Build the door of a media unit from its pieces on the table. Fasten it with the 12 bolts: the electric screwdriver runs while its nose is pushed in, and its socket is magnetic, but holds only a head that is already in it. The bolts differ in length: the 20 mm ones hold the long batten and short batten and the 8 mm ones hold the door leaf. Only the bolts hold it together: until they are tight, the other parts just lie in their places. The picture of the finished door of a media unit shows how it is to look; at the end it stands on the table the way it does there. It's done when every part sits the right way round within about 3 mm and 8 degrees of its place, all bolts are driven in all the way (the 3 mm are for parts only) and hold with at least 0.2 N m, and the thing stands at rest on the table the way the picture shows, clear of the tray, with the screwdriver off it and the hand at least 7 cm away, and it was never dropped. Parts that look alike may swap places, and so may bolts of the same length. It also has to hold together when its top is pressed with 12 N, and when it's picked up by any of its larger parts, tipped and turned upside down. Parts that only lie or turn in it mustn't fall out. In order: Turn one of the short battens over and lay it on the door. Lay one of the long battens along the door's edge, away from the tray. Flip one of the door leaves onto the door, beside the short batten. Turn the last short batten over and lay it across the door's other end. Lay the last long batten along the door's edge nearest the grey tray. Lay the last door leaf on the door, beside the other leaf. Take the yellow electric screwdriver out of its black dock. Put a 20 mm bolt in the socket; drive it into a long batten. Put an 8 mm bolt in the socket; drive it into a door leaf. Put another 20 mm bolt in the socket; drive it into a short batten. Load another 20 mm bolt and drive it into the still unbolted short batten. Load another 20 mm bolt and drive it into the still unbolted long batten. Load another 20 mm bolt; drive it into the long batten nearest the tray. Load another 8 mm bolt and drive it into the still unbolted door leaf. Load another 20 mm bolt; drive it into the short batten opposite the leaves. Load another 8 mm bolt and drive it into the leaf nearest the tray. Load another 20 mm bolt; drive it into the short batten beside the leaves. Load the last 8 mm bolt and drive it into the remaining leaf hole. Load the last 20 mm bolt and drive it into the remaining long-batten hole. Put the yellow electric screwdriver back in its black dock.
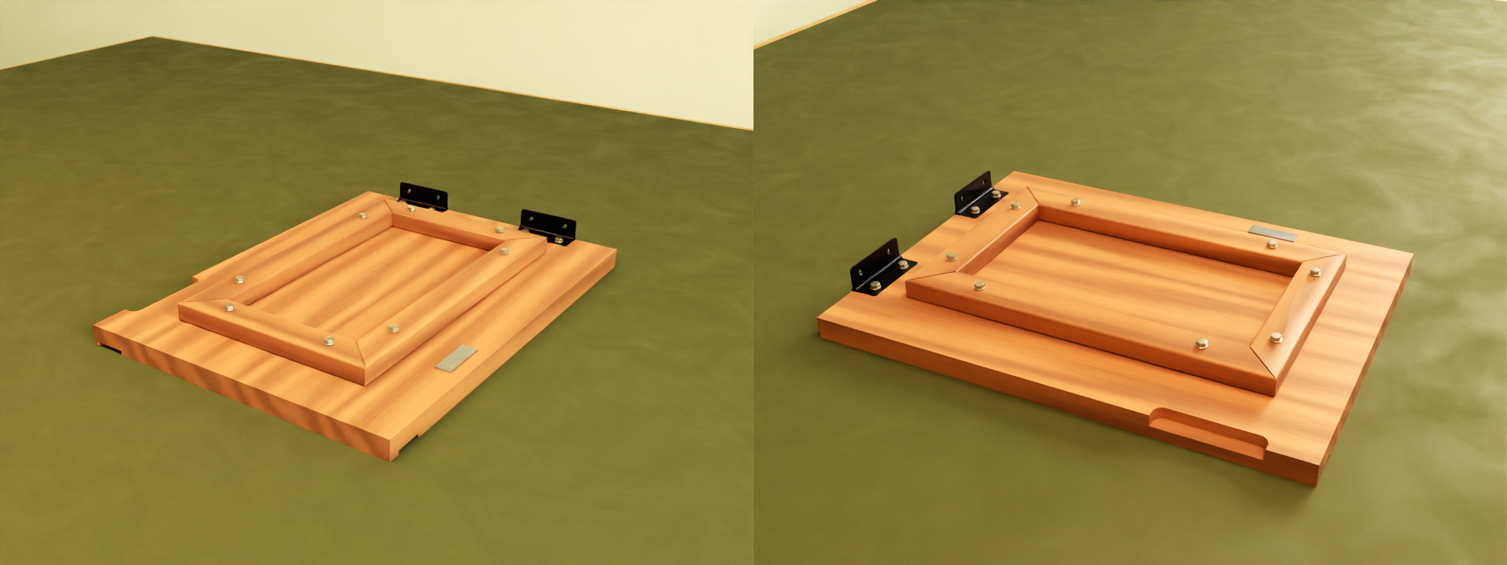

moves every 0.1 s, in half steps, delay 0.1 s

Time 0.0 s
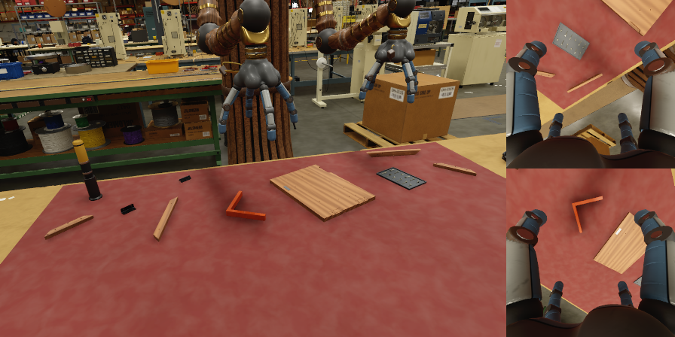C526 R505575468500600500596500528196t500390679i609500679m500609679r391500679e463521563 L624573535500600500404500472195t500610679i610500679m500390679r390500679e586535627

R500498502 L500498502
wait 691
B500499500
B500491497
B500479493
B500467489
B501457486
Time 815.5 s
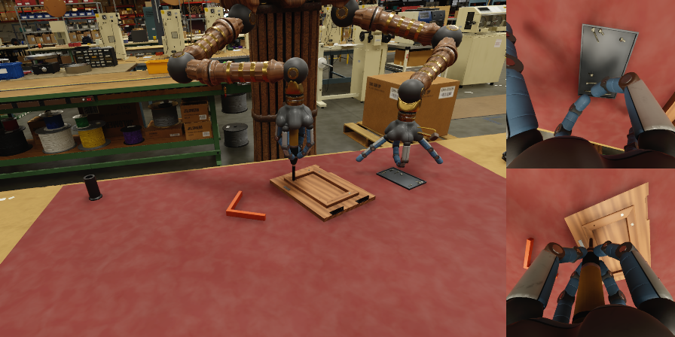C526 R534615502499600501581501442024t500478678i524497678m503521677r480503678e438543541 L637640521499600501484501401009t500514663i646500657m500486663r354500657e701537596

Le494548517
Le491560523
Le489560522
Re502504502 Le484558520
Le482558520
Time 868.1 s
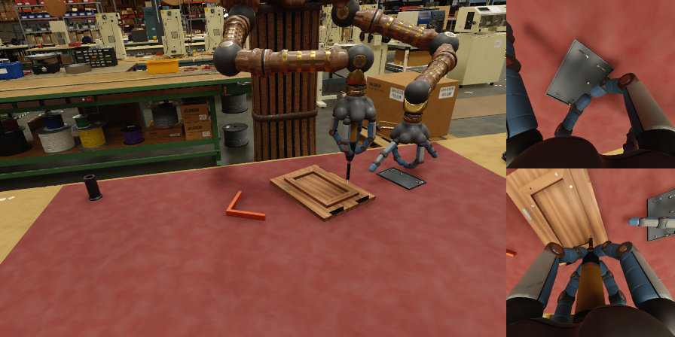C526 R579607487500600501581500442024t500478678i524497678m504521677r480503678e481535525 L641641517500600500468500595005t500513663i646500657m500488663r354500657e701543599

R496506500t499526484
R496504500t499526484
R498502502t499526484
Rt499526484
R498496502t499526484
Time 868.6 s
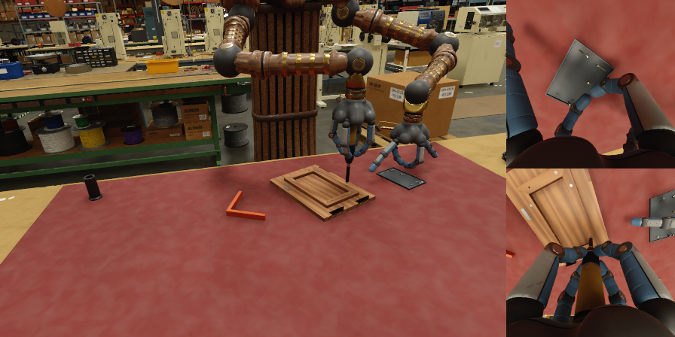C526 R579610487500600501581500442024t500478678i524497678m504521677r480503678e481537525 L641641517500600500468500595005t500513663i646500657m500488663r354500657e701543599

Rt499526484
Rt499526484m496464475
Rt499526484
Rt499526484
Rt499526484
R496498502t499526484
R496500502t499526484
R496502502t499526484
R496502502t499526484
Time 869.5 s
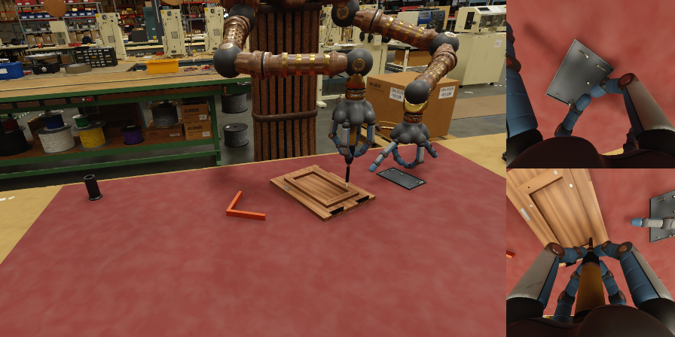C526 R579610487500600501581500442024t500478678i524497678m504521677r480503678e481537525 L641641517500600500468500595005t500513663i646500657m500488663r354500657e701543599

R498502502t499526484e508496499
R498502502t499526484
Rt499526484
Rt499526484
Rt499526484
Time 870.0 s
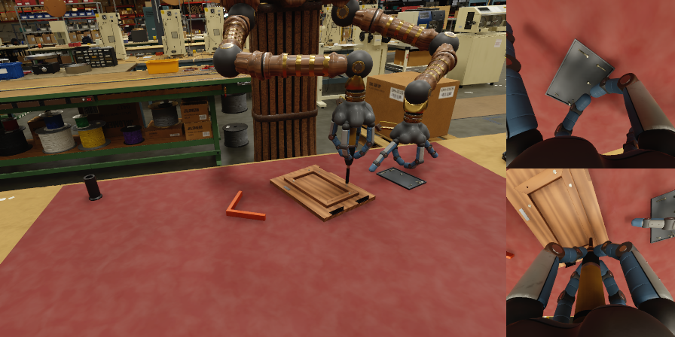C526 R579611487500600501581500442024t500478678i524497678m504521677r480503678e481537526 L641641517500600500468500595005t500513663i646500657m500488663r354500657e701543599

Rt499526484i463502475
Rt499526484
Rt499526484
R498500500t499526484
R498504500t499526484
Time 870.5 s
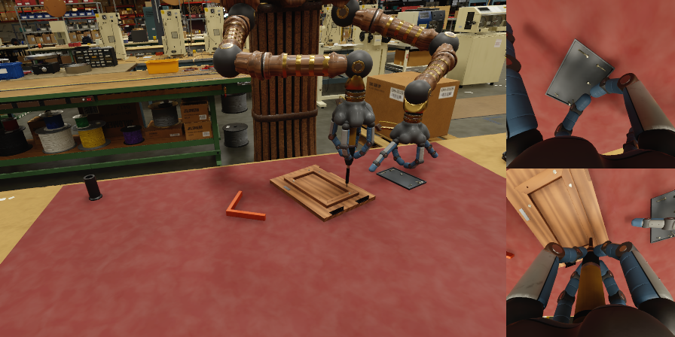C526 R579611487500600501581500442024t500478678i524497678m504521677r480503678e481537526 L641641517500600500468500595005t500513663i646500657m500488663r354500657e701543599

R496506502t499526484
R498506502t499526484
R498506502t499526484
R498504502t499526484
R496504502t499526484
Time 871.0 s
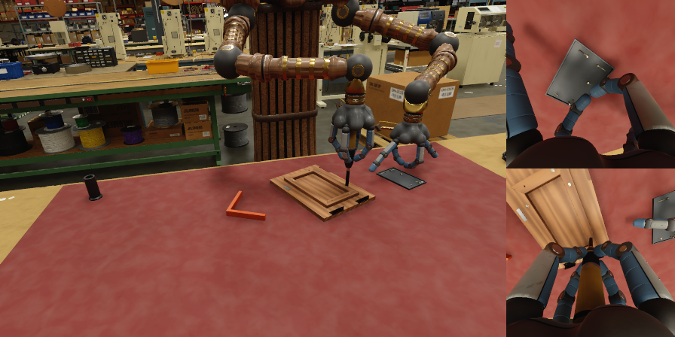C526 R579614487500600501581500442024t500478678i524497678m504521677r480503678e482538526 L641641517500600500468500595005t500513663i646500657m500488663r354500657e701543599

R496506502t499526484
R496508500t499526484
R496510500t499526484
Rt499526484
R496508502t499526484
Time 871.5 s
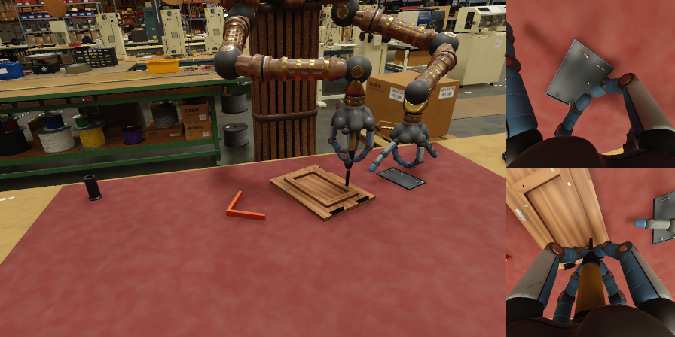C526 R579615487501600501581500442024t500478678i524497678m504521677r481503678e482539526 L641641517500600500468500595005t500513663i646500657m500488663r354500657e701543598

R496510502t499526484
Rt499526484
R496512500t499526484
Rt499526484
Rt499526484
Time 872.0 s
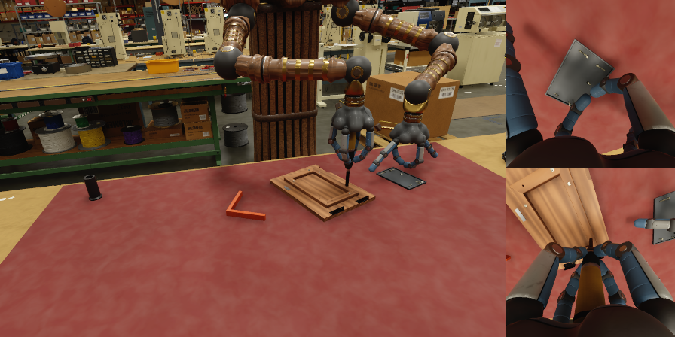C526 R579615487501600501581500442024t500478678i524497678m504521677r481503678e482539526 L641641517500600500468500595005t500513663i646500657m500488663r354500657e701543598

R496514502t499526484
R496516502t499526484
Rt499526484
R498518502t500527483i462503475r536497474
hold
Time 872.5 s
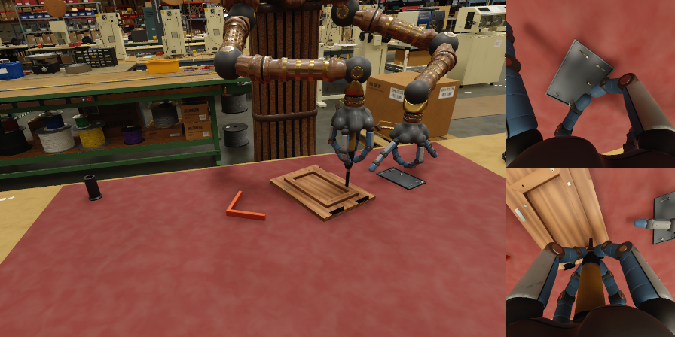C526 R579615487501600501581500442024t500478678i524497678m504521677r481503678e482539526 L641641517500600500468500595005t500513663i646500657m500488663r354500657e700543598

R496520502
hold
R496522502
hold
R496522502
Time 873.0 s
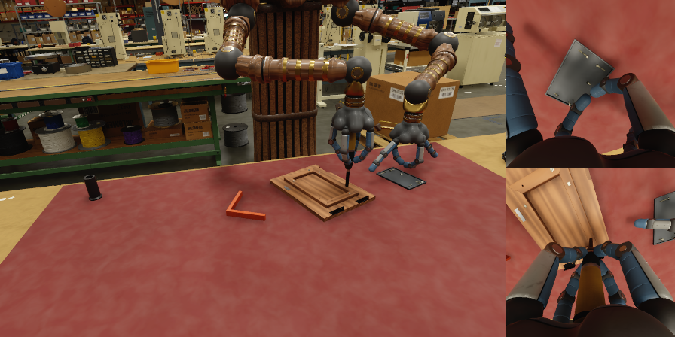C526 R579615487500600501581500442024t500478678i524497678m504521677r481503677e482539526 L641641517500600500468500595005t500513663i646500657m500488663r354500657e700543598

R496524502
hold
hold
hold
hold
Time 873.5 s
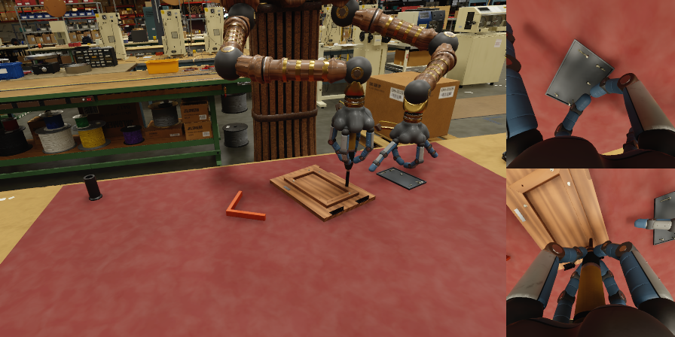C526 R579615487500600501581500442024t500478678i524497678m504521677r481503677e482539526 L641641517500600500468500595005t500513663i646500657m500488663r354500657e700543598

R496522502
hold
hold
hold
hold
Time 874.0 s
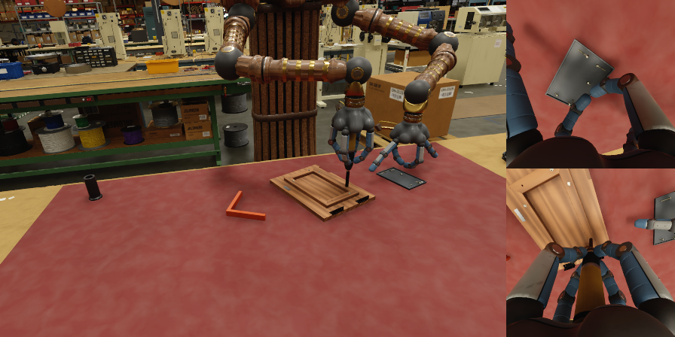C526 R579615487500600501581500442024t500478678i524497678m504521677r481503677e482540526 L641641517500600500468500595005t500513663i646500657m500488663r354500657e700543598

hold
hold
hold
hold
hold
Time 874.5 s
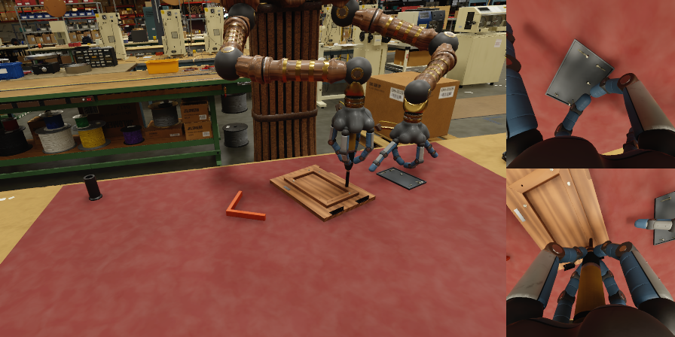C526 R579616487500600501581500442024t500478678i524497678m504521677r481503677e482540526 L641641517500600500468500595005t500513663i646500657m500488663r354500657e700543598

hold
hold
hold
hold
hold
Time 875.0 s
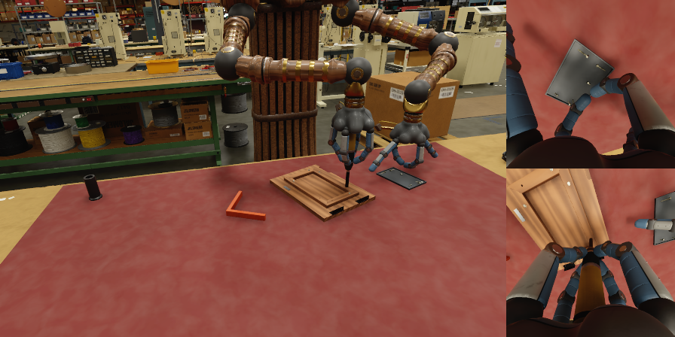C526 R579616487500600501581500442024t500478678i524497678m504521677r481503677e482540526 L641641517500600500468500595005t500513663i646500657m500488663r354500657e700543598

hold
hold
hold
hold
hold
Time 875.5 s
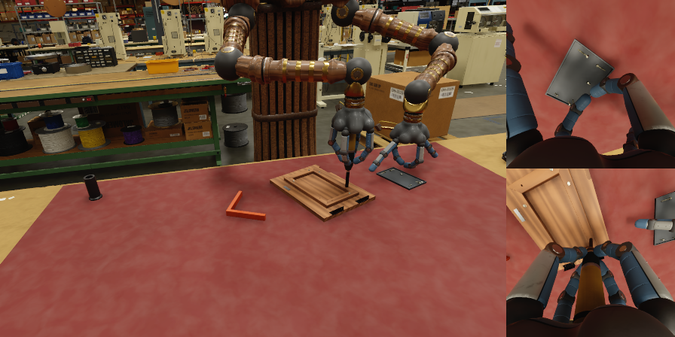C526 R579616487500600501581500442024t500478678i524497678m504521677r481503677e482540526 L641641517500600500468500595005t500513663i646500657m500488663r354500657e700543598

hold
hold
hold
hold
hold
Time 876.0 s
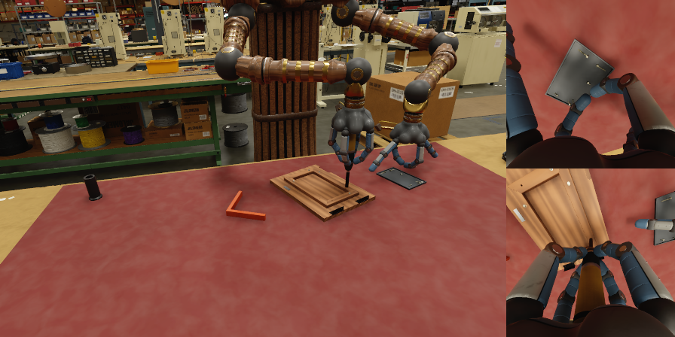C526 R579616487500600501581500442024t500478678i524497678m504521677r481503677e482540526 L641641517500600500468500595005t500513663i646500657m500488663r354500657e700543598

hold
hold
hold
hold
hold
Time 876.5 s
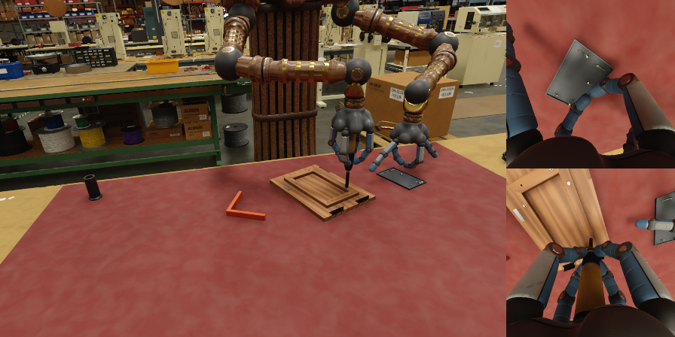C526 R579616487500600501581500442024t500478678i524497678m504521677r481503677e482540526 L641641517500600500468500595005t500513663i646500657m500488663r354500657e700543598

hold
Rr535495475
Ri462509474m489464475r533490476
Ri462512474m485465475r531486477
Ri462512474r532486477
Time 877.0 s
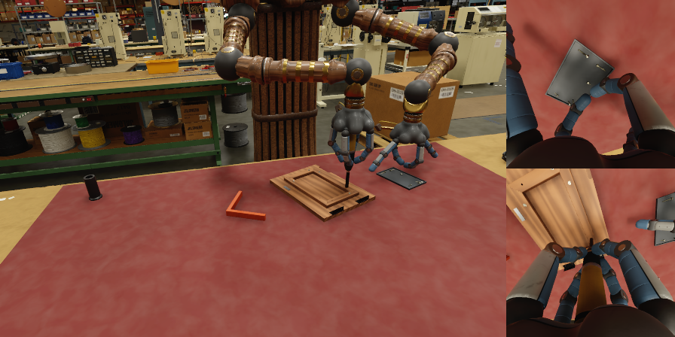C526 R579616487500600500582500442024t500478678i524492678m510521677r484509676e482540526 L641641517500600500468500595005t500513663i646500657m500488663r354500657e700543598

Ri462512474m485464475r532485477
Ri462512474r533486476
Rt501527483
Rt501527483i463512475r535486475
Rt501527483
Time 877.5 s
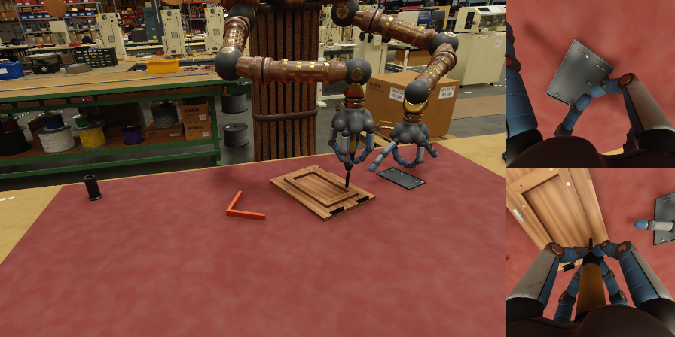C526 R579616487501600501581500442024t500477678i523495678m506521677r481507677e482540526 L641641517500600500468500595005t500513663i646500657m500488663r354500657e701543598

Rt501527483
Rt501527483r536486474
Rt501527483i463512475m489464475
Rt501527483r536485474
Rt501527483m489464475
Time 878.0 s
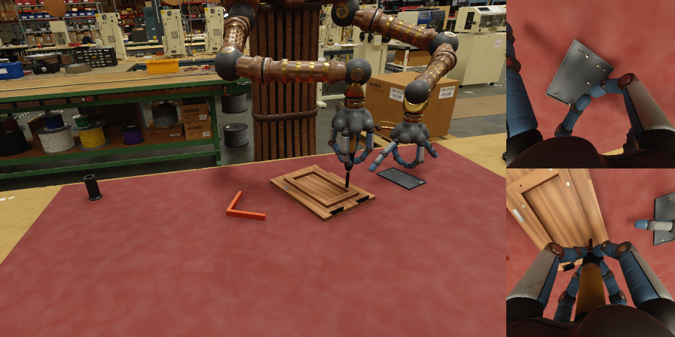C526 R579616487501600501581500442025t500477678i523496678m505521677r480506678e482540526 L641641517500600500468500595005t500513663i646500657m500488663r354500657e700543598

Rt501527483i464512475
Rt501527483
Rr537485473
hold
hold
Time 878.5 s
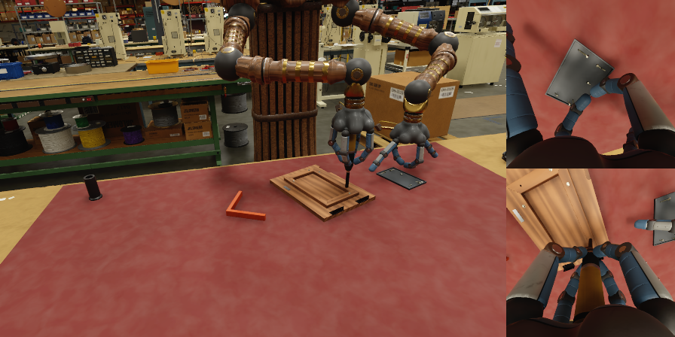C526 R579616487501600501581500442025t500477678i522498678m502521678r479504678e482540526 L641641517500600500468500595005t500513663i646500657m500488663r354500657e700543598

Ri465510476
Ri465501475m500464475r539498473
Rm500464475r539498473
hold
Ri465503476m497464475r538495474
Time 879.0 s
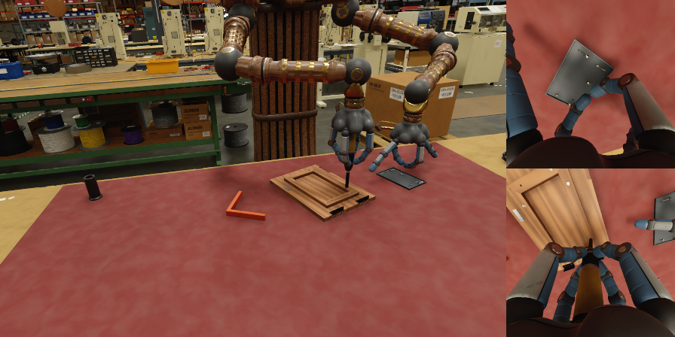C526 R579616487501600501581500442025t500477678i522497677m503522677r479505678e482540527 L641641517500600500468500595005t500513663i646500657m500488663r354500657e700543598

Ri465505476
Rt500521488i472505483m495472483r530493482
Rt500516492i480506489m495479489r522493488
Rt500512495i486506493m495485493r517492492
Rt500509496i490503495m497489495r513495494
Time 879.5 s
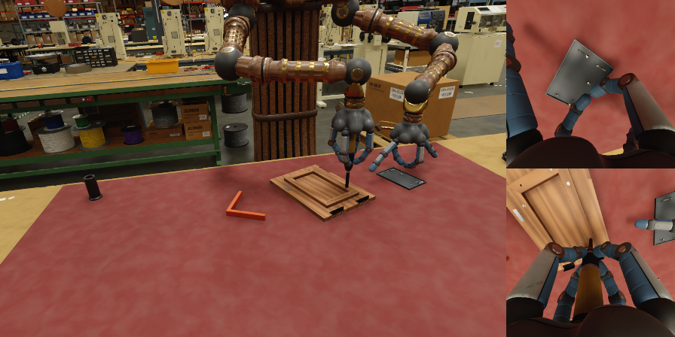C526 R579616487501600501581500442026t500477679i522497678m502522678r478504678e482540526 L641641517500600500468500595005t500513663i646500657m500488663r354500657e700543598

Rt500507496i492503496m498492496r511496495
Rt500506497i494503497m498493497r509496496
Rt500505498i495503498m498495498r508496497
Ri496503498r507496498
Rt500504498i497503499m498496499r506496498
Rm498497499r505496498
Rt500507497i493503497m498492497r510496496
Rt500515492i481503490m498480489r522496488
Rt500524486i468503480m498468479r534496478
Rt500528483i463502475m498463474r539496473
hold
Rm497463475
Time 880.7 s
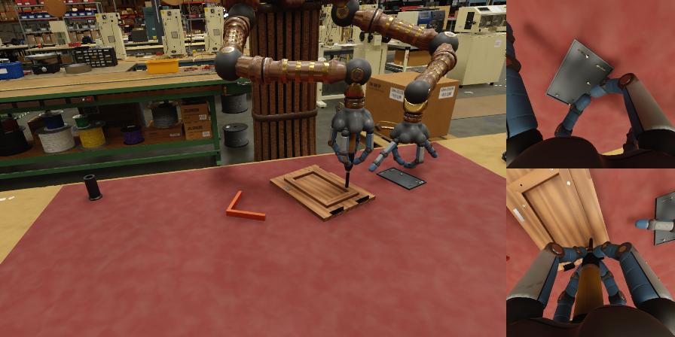C526 R579616487500600501581500442025t500477678i522497677m503522678r479504678e482540526 L641641517500600500468500595005t500513663i646500657m500488663r354500657e700543598

Ri464503475
hold
hold
hold
Rr538495473
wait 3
R490508503500500496500t500527483
R480500504498500486500
R468498504497500476500e424526519
R460500505496500470500
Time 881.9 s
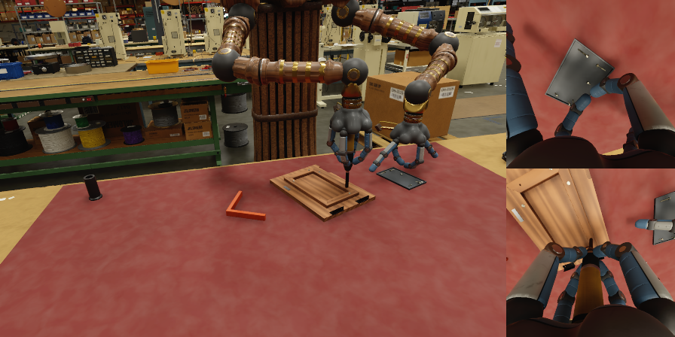C526 R577616487505600500581496442025t500477678i522497677m503522678r479504678e477541527 L641641517500600500468500595005t500513663i646500657m500488663r354500657e701543598

R458504505498500468500
R460508505498500468500
R464508504496500470500m496463474
R468508504497500474500i464503475e441544545
R476504503498500482500
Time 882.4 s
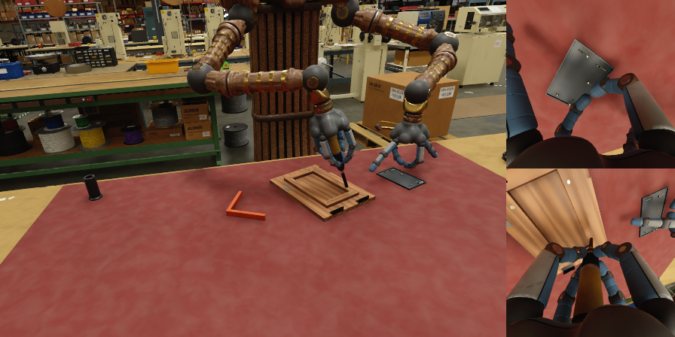C526 R569617488533594498577471442025t500478678i522498677m503522678r479505678e453554539 L641641517500600500468500595005t500513663i646500657m500488663r354500657e701543599

R486496502499502490500
R498484502
R512472503500500500500
R514474502
R506486503
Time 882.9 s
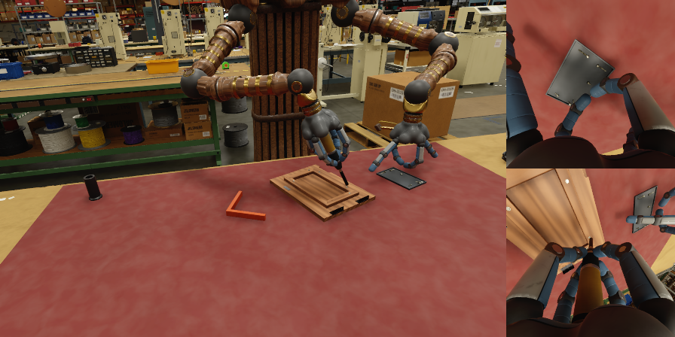C526 R567615488542591497573464442025t500477678i522498677m503522678r479504678e448557543 L641641517500600500468500595005t500513663i646500657m500488663r354500657e701543598

hold
hold
hold
hold
hold
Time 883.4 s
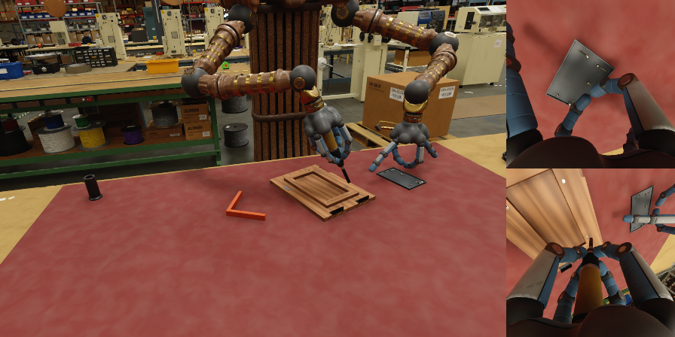C526 R568613488542591497573464442025t500477678i522498677m503522678r479504678e448556542 L641641517500600500468500595005t500513663i646500657m500488663r354500657e701543598

Rr539494472
hold
Ri464504475
hold
hold
hold
hold
hold
hold
hold
hold
hold
hold
hold
hold
hold
Rm496463475
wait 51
L500500502
L500504502
L500508502500504498500
L498516500500506498500
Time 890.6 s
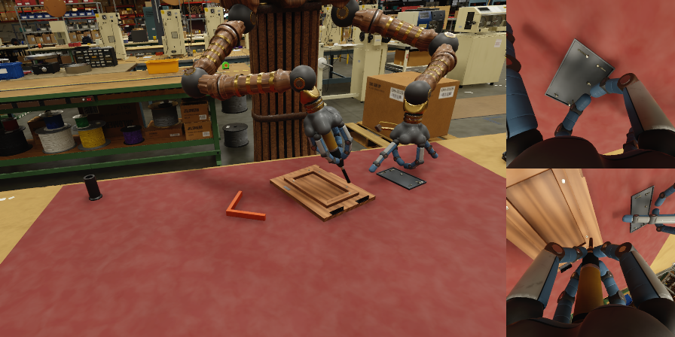C526 R569613488542591497573464442025t500477678i522498677m502522678r479504678e448557542 L641642517500600500469500595005t500513663i646500657m500488663r354500657e700544598

L498522500500506500500
Rm495464475 L500526500500506500500e491508491
L502524500498506500500
Ri465503476 L500518500498506500500
L500512502
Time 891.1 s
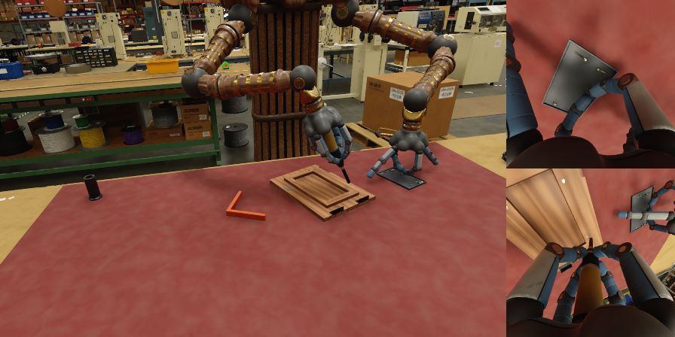C526 R569613488542591497573464442025t500477678i522498677m502522678r479504678e448557542 L641648516500600500475500597005t500513663i646500657m500488663r354500657e699546598

L500506502
L498502502
L498500502
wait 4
Rr539495472
hold
L500500502
hold
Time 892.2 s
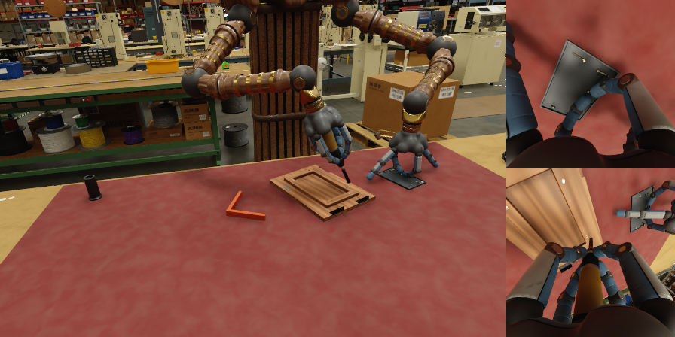C526 R569613488542591497573464442025t500477678i522498677m502522678r479504678e448557542 L641650516500600500475500597005t500513663i646500657m500488663r354500657e699547598

hold
hold
Rm496464475
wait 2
Lt500496500m500504500
Lt500495500m500505500
Lt500495500m500505500
Lt500499499i499500501m500502499r501500501
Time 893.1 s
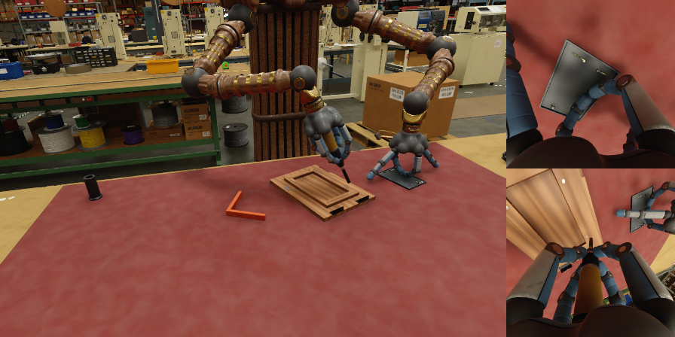C526 R569613488542591497573464442025t500477678i522498677m502522678r479504678e448557542 L642650516500600500475500597000t500509663i646500657m500491663r354500657e699547598

Lt500499499i497500503m500502499r502500502
Lt500499499m500502498
L498498500i496500503r502500502
Li497500503
hold
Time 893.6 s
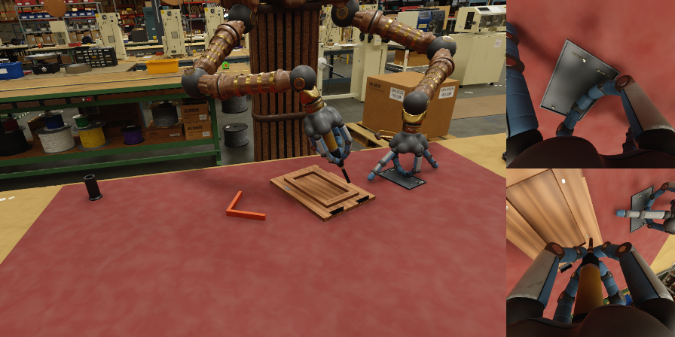C526 R569613488542591497573464442025t500477678i522498677m502522678r479504678e448557542 L642650516500600500475500597000t500508663i642500661m500492663r356500660e699547598

Lr501500501
Li501500499
Lt500497498i499500500m500504497r502500502
Li497500502m500505497r505500504
Lt500497498i496500503r506500505
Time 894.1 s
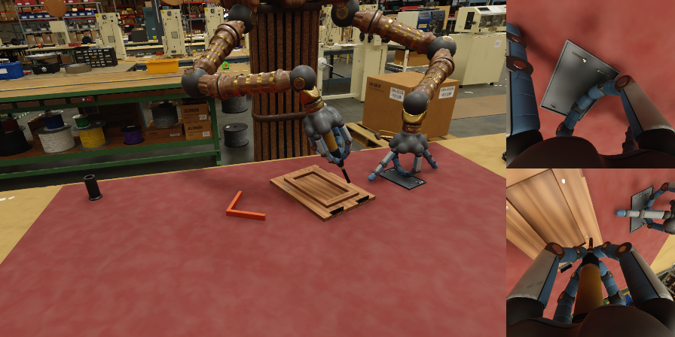C526 R569613488542591497573464442025t500477678i522498677m502522678r479504678e448557542 L642650516500600500475500597000t500508663i637500665m500492663r359500662e699547598

Li499500501r506500505
L498496502i500501500r505500504
L498494502
L498486502i499500500
L500476502i499500501
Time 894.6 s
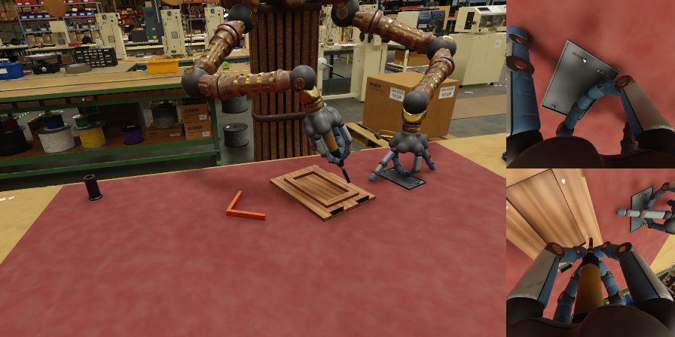C526 R569613488542591497573464442025t500477678i522498677m502522678r479504678e448557542 L641649516500600500475500597000t500508663i634500667m500492663r365500667e699547598

L500468502i497500502
L498464502i496500503r501500500
L498466502i499500500e501482490
L498476500
L498486500r505500503
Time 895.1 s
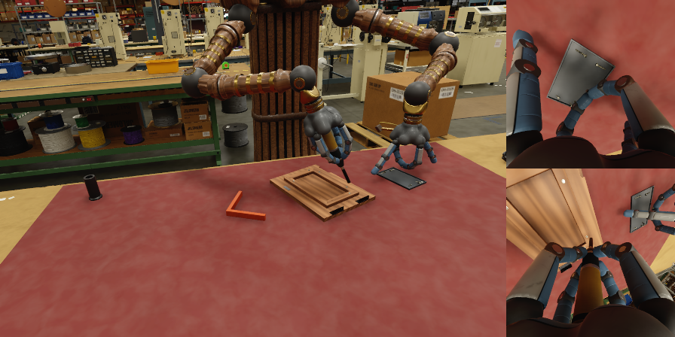C526 R569613488542591497573464442025t500477678i522498677m502522678r479504678e448557542 L641641516500600500475500597000t500508663i628500672m500492663r367500668e701543598

Lr507500504
L498496502r507500504
Lr505500503
hold
Lr502500501
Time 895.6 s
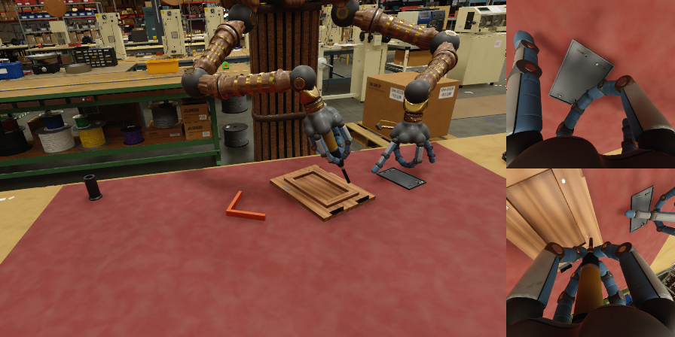C526 R569613488542591497573464442025t500477678i522498677m502522678r479504678e448557542 L641640516500600500475500597000t500508663i627500672m500492663r375500672e701542598

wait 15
L500494502
L500486502
Rt499527483 L498474502
Rt499527483 L493460505500500502500
Rt499527483 L485448508499502508500e511484507
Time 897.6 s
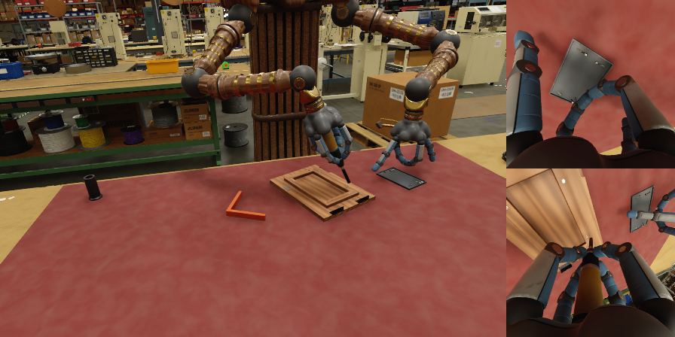C526 R569613488542591497573464442025t500477678i522498677m502522678r479504678e448557542 L641637516500600500475500597000t500508663i627500672m500492663r376500673e701540598

Rt499527483 L475442513496504517500
Rt499527483 L462444519493506527500
Rt499527483 L447454529493508539500e519528558
Rt499527483 L434470536490510548500
Rt499527483 L422484540487512556500
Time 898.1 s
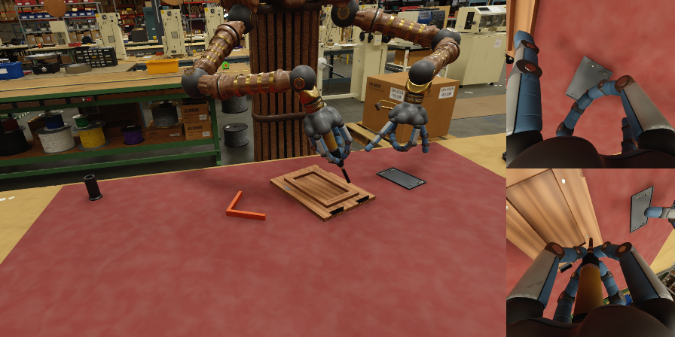C526 R568613488542591497573464442025t500477678i522498677m502522678r479504678e448557542 L632624520480598496479500598000t500508663i627500672m500492663r376500673e707540608

Rt499527483 L414494541483512560500e491602596
R498496500t499527483 L413496543481512563500
Rt499527483 L414492543483510558500
Rt499527483 L426490537484508550500
Rt499527483 L441492527487506540500
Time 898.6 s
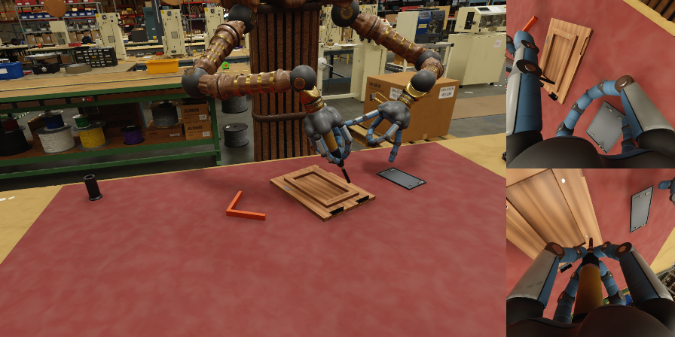C526 R569613488542591497573464442025t500477678i522498677m502522678r479504678e448557542 L609620531433573487488507599000t500508663i627500672m500493663r376500673e703566633

Rt499527483 L458492519489504529500
Rt499527483 L473494511494502517500
Rt499527483
Rt499527483r540495471 L496498502500500502500
Rt499527483
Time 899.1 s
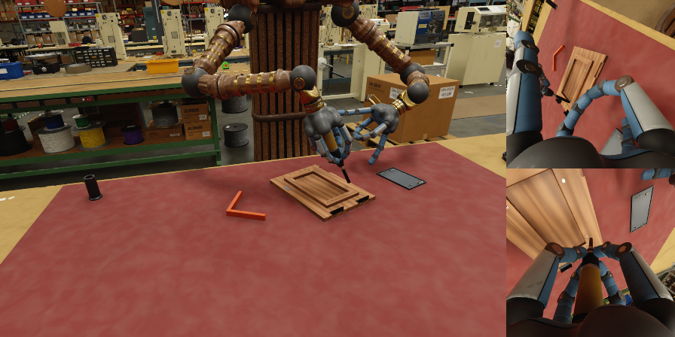C526 R568613488542591497573464442025t500477678i522498677m502522678r479504678e448557542 L598617535418555484489513599000t500508663i627500672m500493663r376500673e695579643

Rt499527483
Rt499527483
Rt499527483
Rt499527483
Rt499527483
Rt499527483
Rt499527483
Rt499527483
Rt499527483
Rt499527483
Rt499527483
Rt499527483
Rt499527483
Rt499527483
Rt499527483
Rt499527483
Rt499527483
Rt499527483
Rt499527483
Rt499527483
Rt499527483
Rt499527483
Rt499527483
Rt499527483
R498492504t499527483 L498498502502504500500
R498484504t499527483 L498498500506510499500
R493476513500502498500t499527483e490492501 L500498498512520499500e510474434
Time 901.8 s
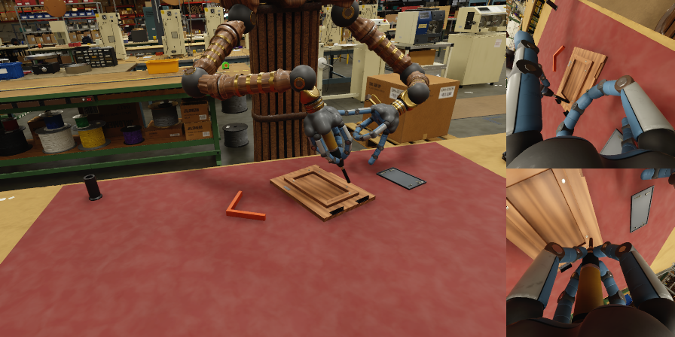C526 R569613488542591497573464442025t500477678i522498677m502522678r479504678e448556542 L598617535418555486490512599000t500508663i627500672m500493663r376500673e695579642

R485468526501502494500t499527483 L500500498520530498500
R477464539501504490500t499527483 L498498496526538497500e490470384
R470462554503506488500t499527483 L495498495528542497500
R466464567504508485500t499527483e444526551 L496500497530544498500
R461466577504510483500t499527483 L496498497528542497500
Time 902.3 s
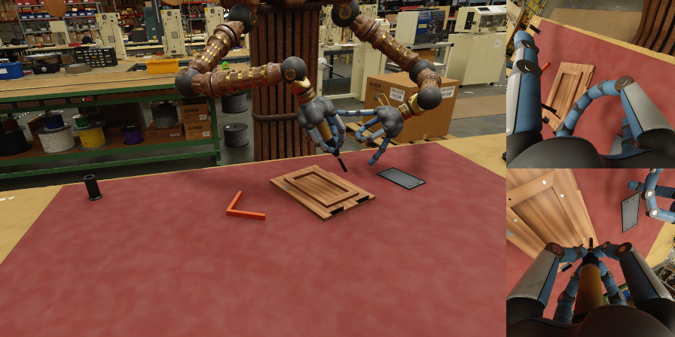C526 R564604498549587496568459439025t500477678i522498677m502522678r479504678e436560551 L599618535420555525523490597000t500508663i627500672m500493663r376500673e693569611

R456470588506510481500t499527483e435544580 L496498497524538497500
R453472594506508479500t499527483 L496498498518528498500
R453472596506508479500t499527483e440546604 L498500502512518499500
R455470596508508479500t499527483
R461472591508508481500t499527483 L500498502
